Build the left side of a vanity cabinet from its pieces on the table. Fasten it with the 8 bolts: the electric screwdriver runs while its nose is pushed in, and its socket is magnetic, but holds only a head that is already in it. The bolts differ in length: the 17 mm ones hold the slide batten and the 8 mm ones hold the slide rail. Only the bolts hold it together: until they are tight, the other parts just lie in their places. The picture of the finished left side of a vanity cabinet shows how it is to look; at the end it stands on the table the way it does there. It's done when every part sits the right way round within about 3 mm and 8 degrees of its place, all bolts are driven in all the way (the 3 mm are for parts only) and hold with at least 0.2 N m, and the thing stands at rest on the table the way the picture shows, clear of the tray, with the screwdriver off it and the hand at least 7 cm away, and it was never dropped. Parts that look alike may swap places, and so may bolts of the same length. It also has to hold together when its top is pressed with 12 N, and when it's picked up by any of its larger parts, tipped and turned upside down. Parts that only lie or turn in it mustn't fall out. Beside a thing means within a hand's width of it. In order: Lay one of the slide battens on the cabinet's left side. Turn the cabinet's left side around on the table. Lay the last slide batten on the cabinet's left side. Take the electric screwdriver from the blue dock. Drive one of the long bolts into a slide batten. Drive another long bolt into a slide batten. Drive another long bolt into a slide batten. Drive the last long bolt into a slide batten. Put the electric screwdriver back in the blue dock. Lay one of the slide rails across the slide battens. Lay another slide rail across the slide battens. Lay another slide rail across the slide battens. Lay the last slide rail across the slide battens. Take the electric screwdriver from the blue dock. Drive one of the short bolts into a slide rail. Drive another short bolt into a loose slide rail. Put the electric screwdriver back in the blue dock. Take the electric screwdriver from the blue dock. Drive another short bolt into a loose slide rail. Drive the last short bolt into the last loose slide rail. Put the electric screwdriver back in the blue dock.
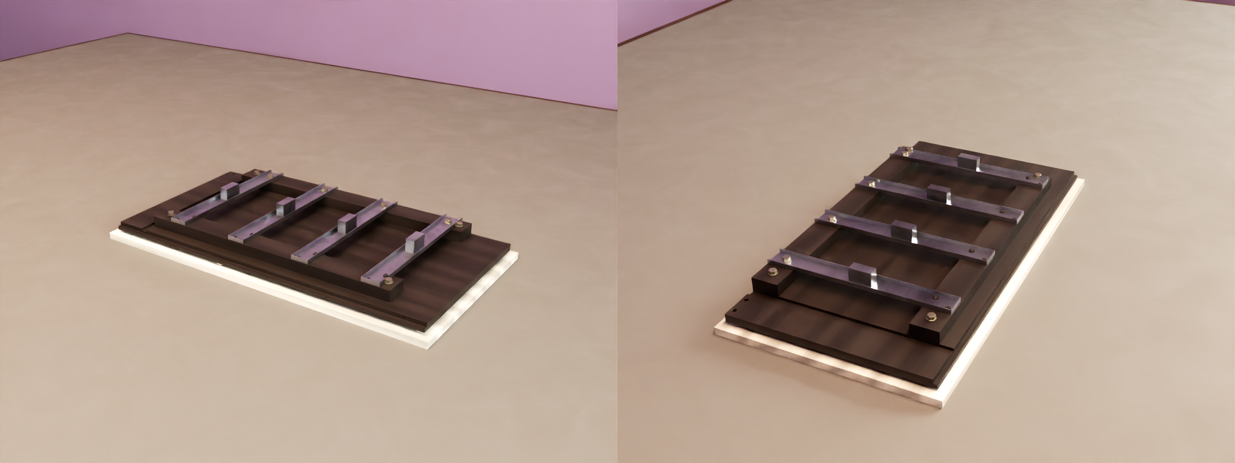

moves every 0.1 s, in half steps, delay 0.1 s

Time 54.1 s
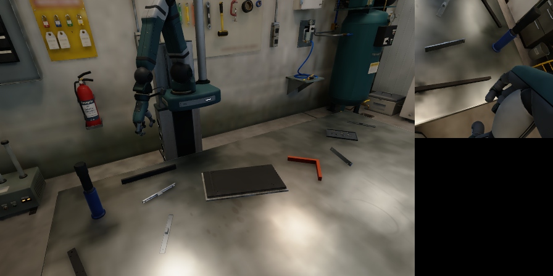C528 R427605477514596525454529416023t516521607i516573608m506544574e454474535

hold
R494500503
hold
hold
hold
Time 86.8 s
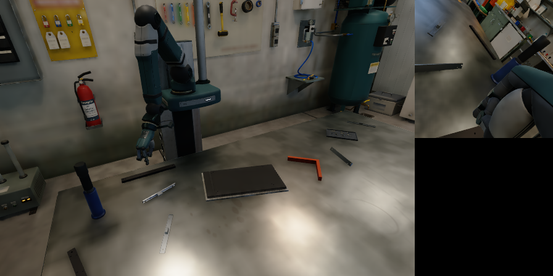C528 R430631448495599487467486407000t521544580i518548625m506544574e444496496

R551510425500482500500
R558510424499482499500
R564510424499482499500
R566512425499482499500
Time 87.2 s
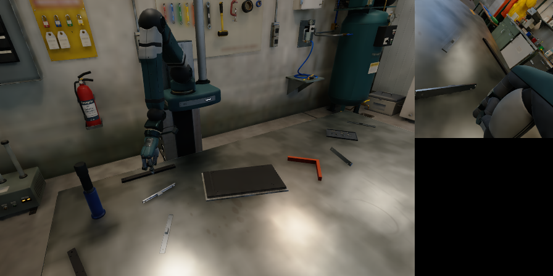C528 R442634431497599487481486403000t521544580i518548625m506544574e450500490

R560514436499486499500
R547518454499488499500
R532522473
R515526489500496500500
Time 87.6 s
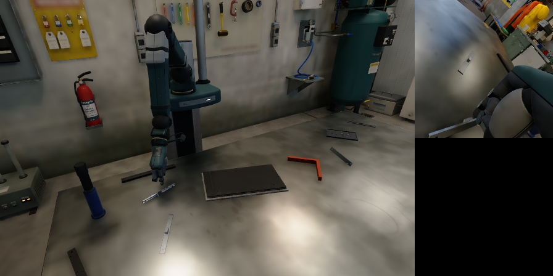C528 R452637420498599486489486402000t521544580i518548625m506544574e455506485

R504522499
R501512501
hold
hold
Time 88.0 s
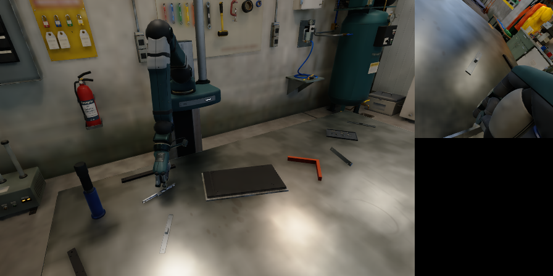C528 R452640420498599486489486401000t521544580i518548625m506544574e455508483

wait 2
R500502500
R500508500
R499514499
R499514499
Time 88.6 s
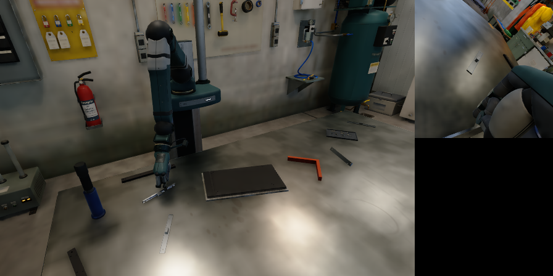C528 R452642420498599486489486402000t521544580i518548625m506544574e455509482

R499512499
R497506503
R494502505500502500500
R493500510
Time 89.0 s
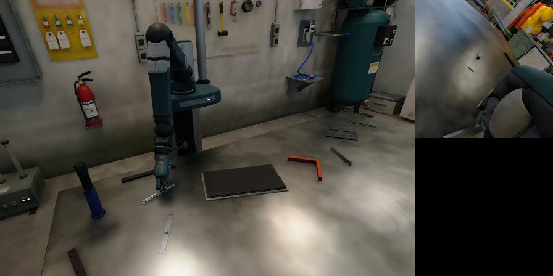C528 R452644421498599486489486402000t521544580i518548625m506544574e455511481

R491500511500502500500
R490500512500502500500
R490500512500504500500
R488500514
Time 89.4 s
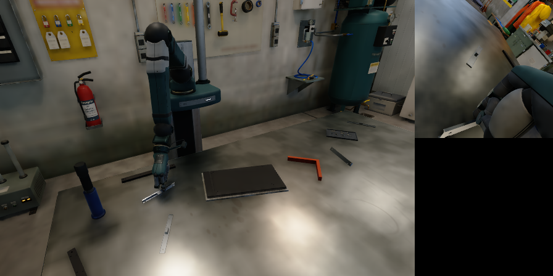C528 R449644423498599486487486402000t521544580i518548625m506544574e453510481

R487500512500504500500
R485500514
R487498512500502500500
R491490508
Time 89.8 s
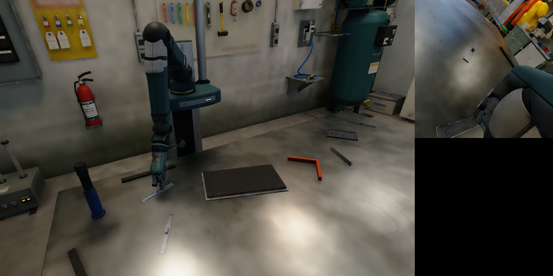C528 R447643426498599486485486402000t521544580i518548625m506544574e452509482

R497478503
R499462501500500500500
R500452500
R500452500
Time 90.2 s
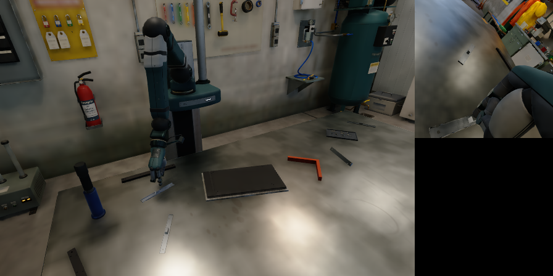C528 R447635426498599486485486402000t521544580i518548625m506544574e452504486

R501460499
R501476499
hold
hold
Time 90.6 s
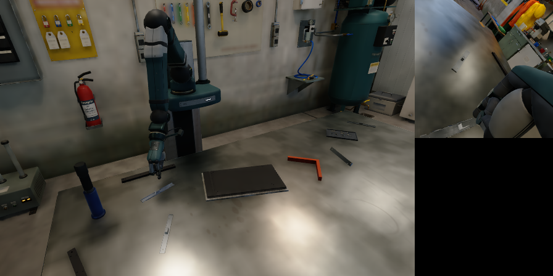C528 R447631426498599486485486402000t521544580i518548625m506544574e453499490

hold
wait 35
R497502497497500500500
R489506483493502501500
R479510465490504501500
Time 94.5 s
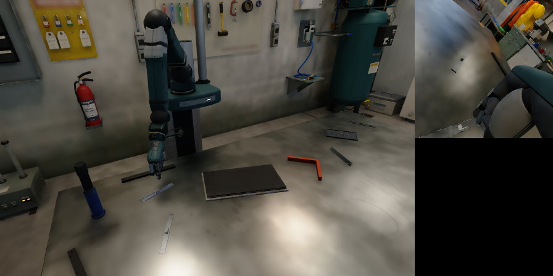C528 R445632424497599483484483403000t521544580i518548625m506544574e452501489

R467512446484506504500
R461516441481506504500
R464522449481506504500
R472528464486504502500
